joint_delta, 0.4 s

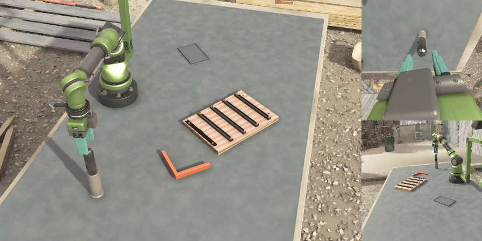R joints 57 44 -40 52 -9 111 -134, 136 -512 234, 0 1 -100, 17 -99 -1, 52. Camera 716 -1380 1203, -23 71 -66, 96 29 -2

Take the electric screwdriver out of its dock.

R489501526591550366479500
